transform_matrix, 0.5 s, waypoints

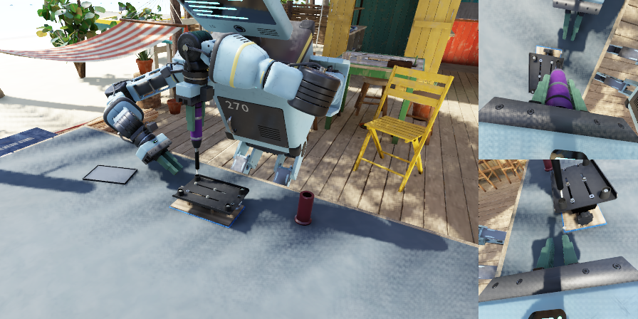R 420 -103 56, -8 81 -58, 100 8 -2, 17. L 436 -10 236, 1 -4 -100, -100 1 -1, 33. Base. Camera 1107 476 566, -78 -40 -47, -47 88 4
right matrix: -0.034 0.997 -0.076 0.420 0.577 0.081 0.813 -0.103 0.816 -0.016 -0.578 0.056; gripper: 0.017
left matrix: -0.008 -1.000 0.007 0.436 -0.999 0.008 -0.037 -0.010 0.037 -0.007 -0.999 0.236; gripper: 0.033
base: 0.000 0.000 0.000

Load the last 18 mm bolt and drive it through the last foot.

right matrix: -0.007 1.000 0.000 0.410 0.738 0.005 0.675 -0.098 0.675 0.005 -0.738 0.032; gripper: 0.019
left matrix: -0.006 -1.000 0.007 0.436 -0.999 0.006 -0.040 -0.010 0.040 -0.007 -0.999 0.237; gripper: 0.000
